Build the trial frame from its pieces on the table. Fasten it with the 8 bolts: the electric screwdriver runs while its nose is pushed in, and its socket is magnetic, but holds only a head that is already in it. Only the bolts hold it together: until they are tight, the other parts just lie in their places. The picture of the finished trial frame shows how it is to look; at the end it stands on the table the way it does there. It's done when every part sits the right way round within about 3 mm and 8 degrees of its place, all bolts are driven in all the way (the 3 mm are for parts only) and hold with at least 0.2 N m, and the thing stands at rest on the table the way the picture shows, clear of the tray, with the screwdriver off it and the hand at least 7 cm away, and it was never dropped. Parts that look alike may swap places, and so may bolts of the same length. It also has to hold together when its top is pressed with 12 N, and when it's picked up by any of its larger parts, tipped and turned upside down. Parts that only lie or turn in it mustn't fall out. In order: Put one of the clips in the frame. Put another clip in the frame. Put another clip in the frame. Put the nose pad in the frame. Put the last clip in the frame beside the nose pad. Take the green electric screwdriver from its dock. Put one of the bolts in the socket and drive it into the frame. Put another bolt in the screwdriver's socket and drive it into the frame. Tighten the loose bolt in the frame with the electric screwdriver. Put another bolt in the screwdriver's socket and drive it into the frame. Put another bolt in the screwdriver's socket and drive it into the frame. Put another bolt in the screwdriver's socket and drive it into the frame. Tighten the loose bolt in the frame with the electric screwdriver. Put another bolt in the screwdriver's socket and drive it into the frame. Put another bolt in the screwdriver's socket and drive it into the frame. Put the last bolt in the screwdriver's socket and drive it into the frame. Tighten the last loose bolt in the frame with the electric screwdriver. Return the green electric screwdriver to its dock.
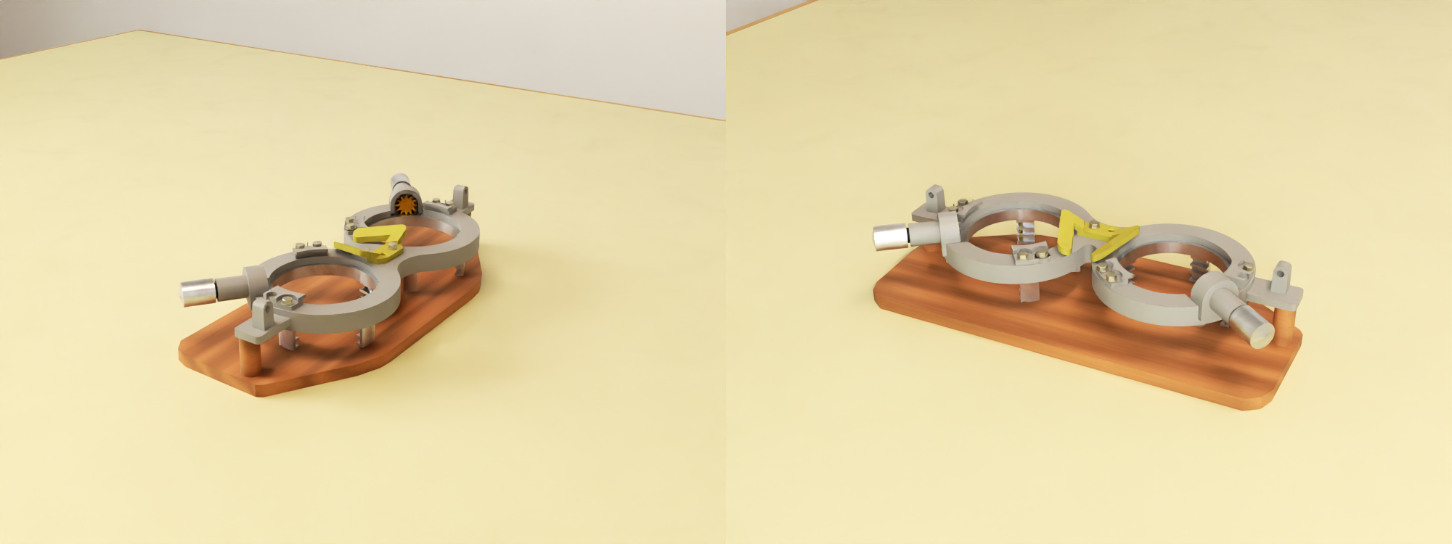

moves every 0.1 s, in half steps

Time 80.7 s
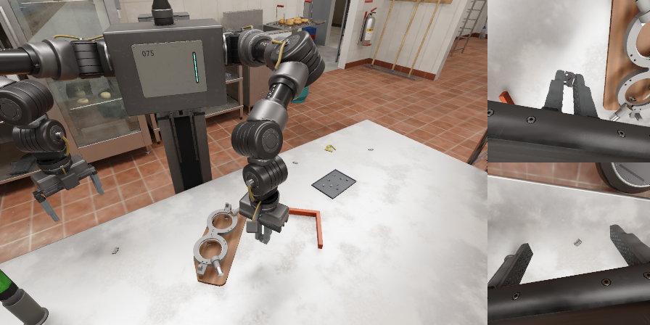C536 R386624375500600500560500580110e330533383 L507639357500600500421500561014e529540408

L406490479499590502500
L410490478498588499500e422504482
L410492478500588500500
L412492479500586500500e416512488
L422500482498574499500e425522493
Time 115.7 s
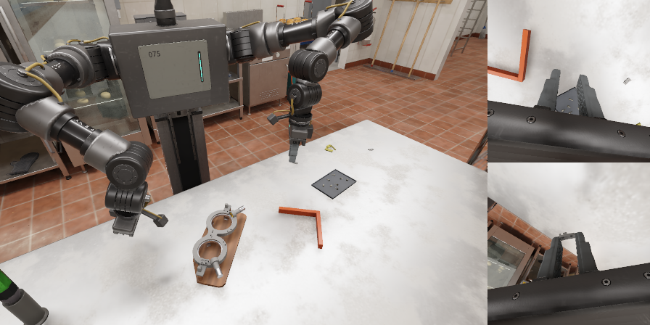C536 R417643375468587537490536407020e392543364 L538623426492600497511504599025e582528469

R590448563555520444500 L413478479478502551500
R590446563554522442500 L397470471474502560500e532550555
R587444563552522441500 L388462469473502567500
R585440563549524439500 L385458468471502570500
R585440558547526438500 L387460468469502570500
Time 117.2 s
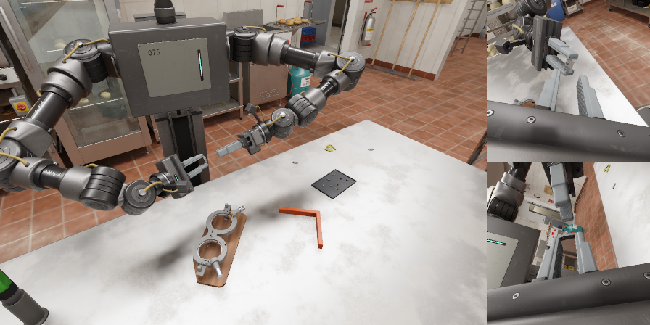C536 R468610407562506579540584462020e361587371 L478607410411526464479548585025e586567474

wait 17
L498500499
L495500497
L488500497
L479504492503500499500
L472508489
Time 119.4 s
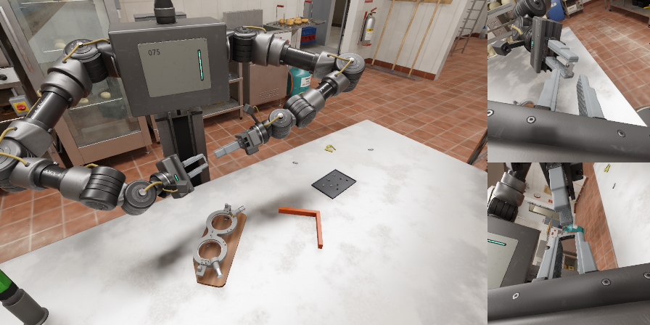C536 R468610407562506579540584462020e361587371 L476607409411527464480548586025e585568472

L472508489501500498500
L476506491501500498500
L481504493
L485504495
L491504496
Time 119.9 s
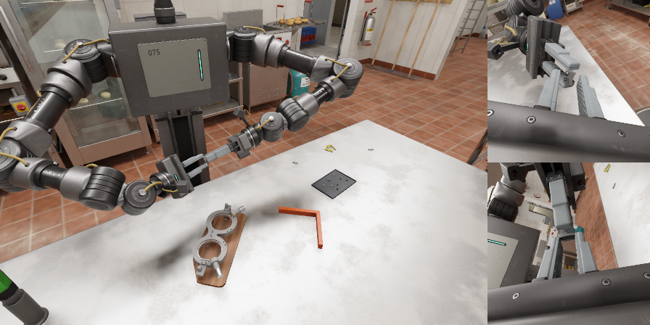C536 R468610407562506579540584462020e361587371 L470609406411528464480547586025e582570466

L495502497
hold
hold
L499500502500500500497
hold
L500500500
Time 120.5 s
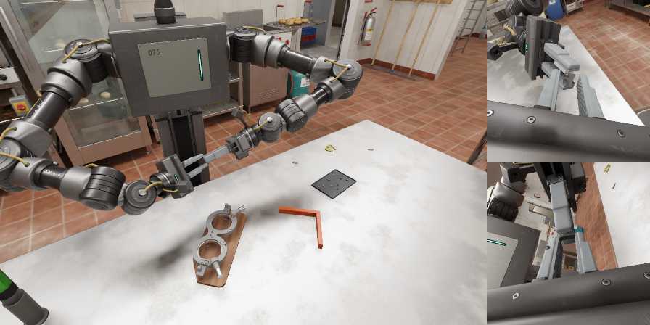C536 R468610407562506579540584462020e361587371 L469609406411528464480547586022e581570465

hold
L500500500500500500497
hold
L500500500500500500497
hold
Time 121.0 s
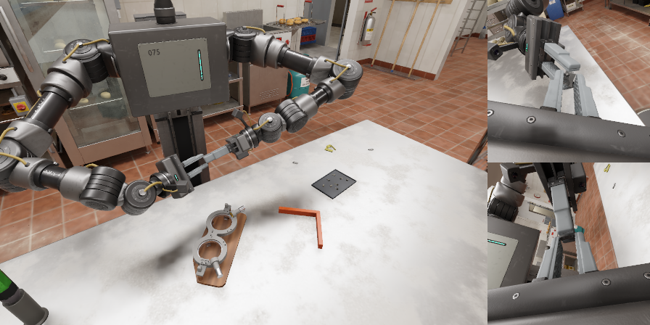C536 R468610407562506579540584462020e361587371 L469609406411528464480547586016e581570465

L500500500500500500497
hold
L500498500500500500497
hold
hold
L500500500
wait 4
R500500500500500500515
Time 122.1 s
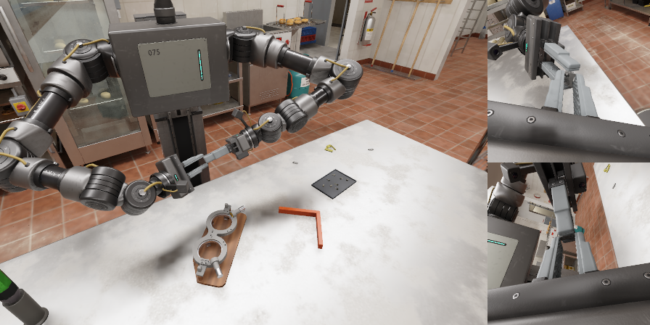C536 R468610407562506578540584462020e361587371 L469609406411528464480547586014e581570465

R500500500500500500512
hold
hold
hold
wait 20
R496500498 L502498501
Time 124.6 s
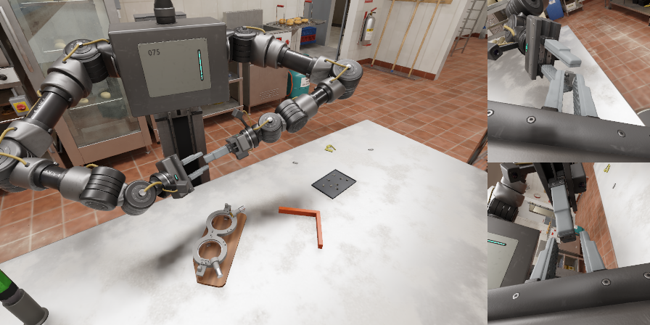C536 R468610407562506578540584462032e361587371 L469609406411528464480547586014e581570465

R492500494 L505498503
R484502488 L511496505503500499500
R475502482497500501500 L515496505506498501500
R463504476493500506500 L518500504516496499500
R452510471485500513500 L520506500529492498500
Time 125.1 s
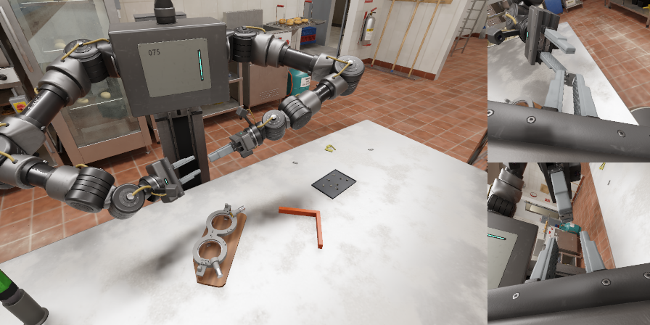C536 R461611402562511578537583459032e357584371 L473609407412531465478539589014e583568467

R439516465473500520500 L515512496546484497500e501466489
R428520459463498527500 L510518494557478496500
R419522457457498535500 L507524490568470497500
R413524459450500540500 L507528486575464496500
R410524457446500543500 L508530484576458494500e474454448
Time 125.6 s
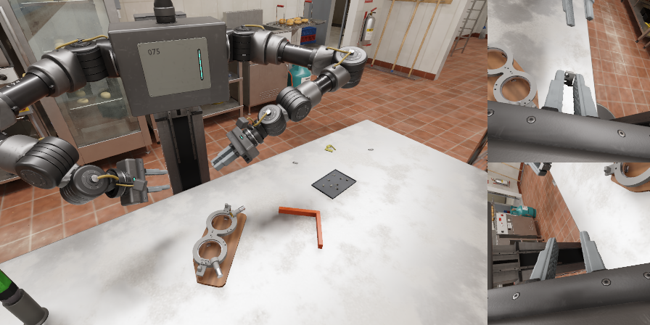C536 R440617391552556565514569429032e346562369 L476615404422554469454484588014e581560461

R407524454444498544500 L508530484575452491500
R407524449444498544500 L507528486571448490500
R406524447445500545500 L507528486567444490500
R409520448445500545500 L508526484563440488500
R412514452446498543500 L508528484561436487500e449460440
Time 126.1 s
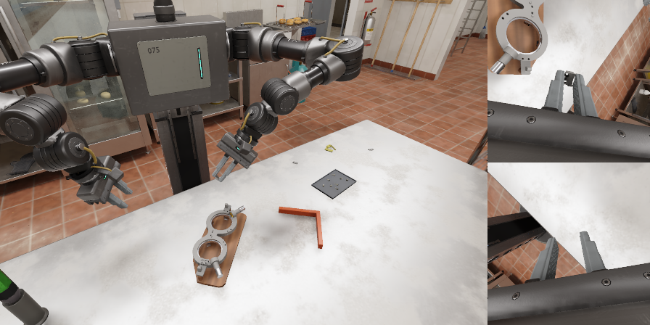C536 R415623377521595525494527404032e342544370 L478623400443579477419450531014e571549446

R425510458456498537500e517448501 L508526484556434485500
R438506466464500529500e521446503 L510528485552432483500
R456506477475500521500e518460504 L510528485548428483500e434474447
R474498485483500512500 L508520484544426481500
R487500494493500506500 L510522485539424479500
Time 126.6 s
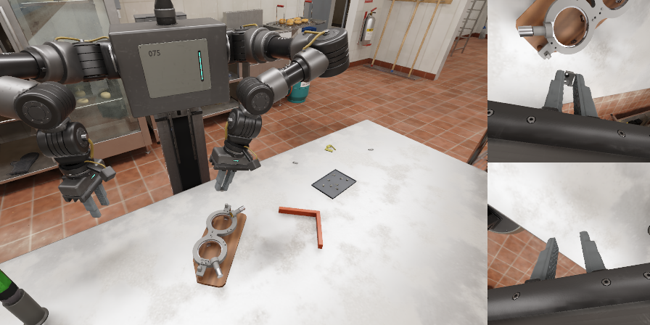C536 R403624370501600500491500400032e345533371 L480630396469594488418467453014e555541431

L510524487535422477500
L509524486529422476500
L507526486523428475500
L505530489517440477500
L504530491511452481500
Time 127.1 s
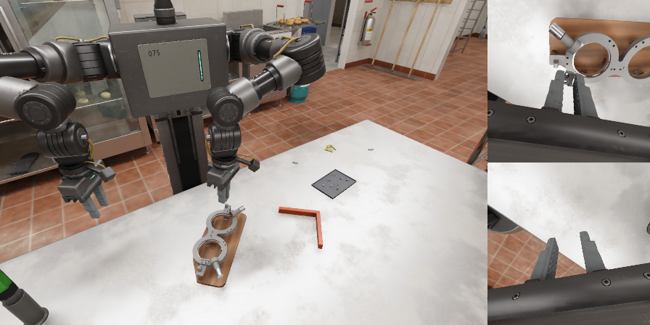C536 R403624370501600500491500400032e346533370 L483637392495600498463497407014e536542420

L504530495506466487500e462514482
L504526497503480493500
L503522499502492496500
L502516501
hold
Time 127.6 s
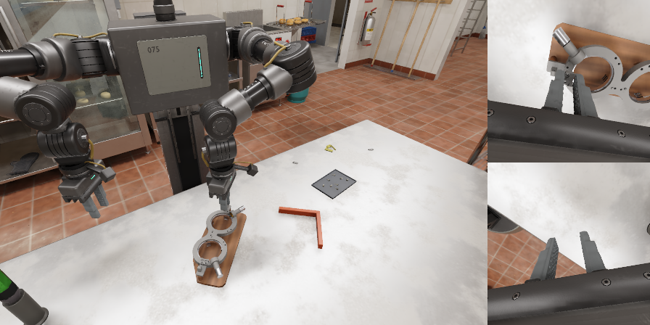C536 R403624370501600500491500400032e346532370 L483643391500600501475501403014e530546418

hold
hold
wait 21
L500502500
L501506498499498502500
L499510497
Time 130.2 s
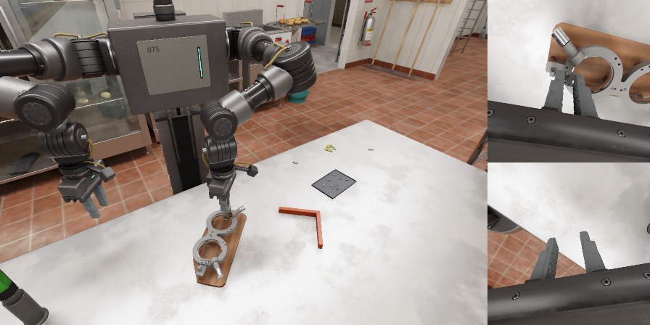C536 R403624370501600500491500400032e346532370 L483644391500600500475500403014e531547418

L499514497499500502500
L500518500
L499518502499500502500
L500512504
L501506503
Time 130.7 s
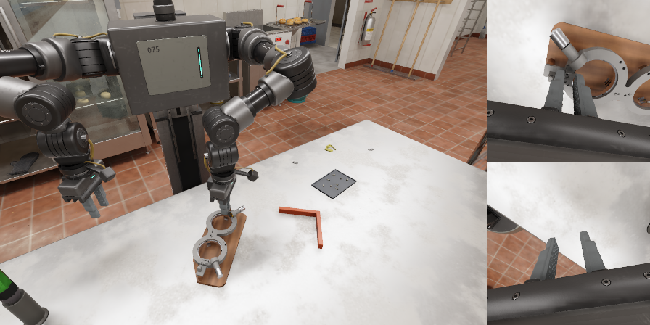C536 R403624370501600500491500400032e346532370 L483648391498600500476499403014e531550418

L502504501
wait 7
L499500502
hold
L497502501
L498504499
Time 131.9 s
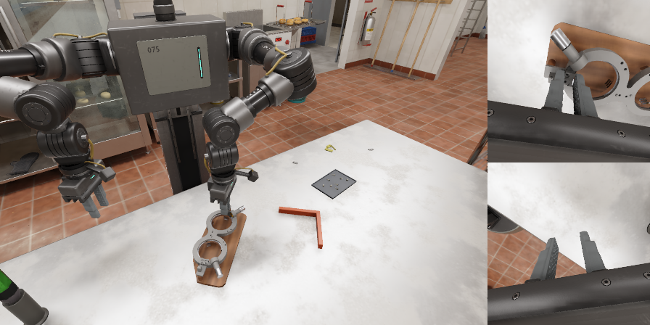C536 R403624370501600500491500400032e346532370 L483648391498600500476499403014e531551418

L500502500
hold
hold
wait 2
L500502500500500500510
hold
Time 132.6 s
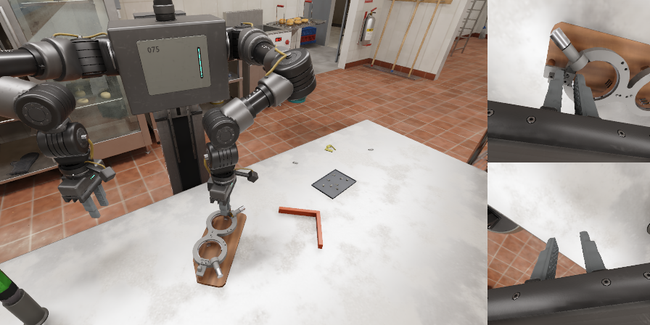C536 R403624370501600500491500400032e346532370 L483649391498600499476499403022e531551418

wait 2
L501500503
hold
L501498503
L501494503
L500490500
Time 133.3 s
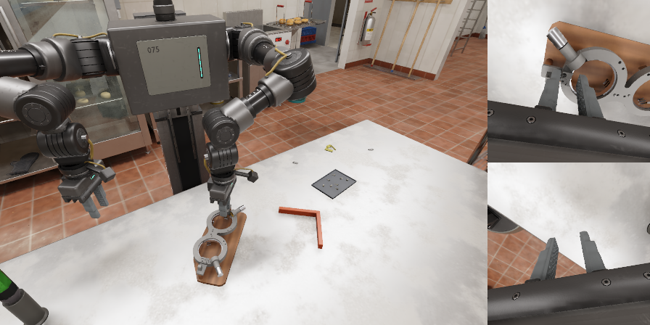C536 R403624370501600500491500400032e346532370 L483648391498600500476499403024e531551418

L500484500
L498478499
L499472497
L499468497
L500472500
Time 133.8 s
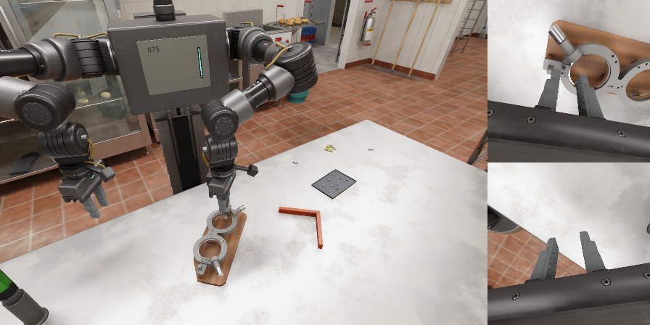C536 R403624370501600500491500400032e346532370 L483642391498600500475499403024e532546418

L500480500
L500490500
hold
hold
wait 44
R500496500 L500496500
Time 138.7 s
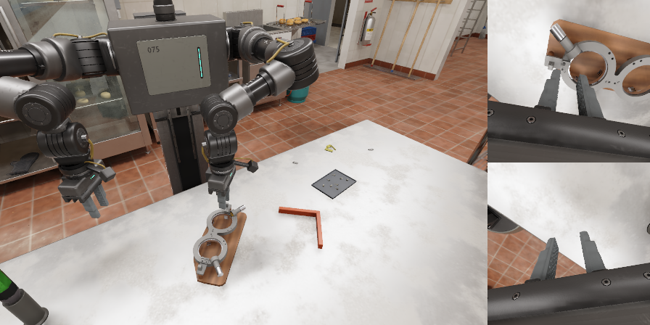C536 R403624370501600500491500400032e346532370 L483639391498600500476499403024e532545418

R500484500 L500484500e498480499
R499468502 L499468502
R499456502e503456499 L499456502e500454500
R499452502e505450498 L501452503
R503456499e504454495 L501456498
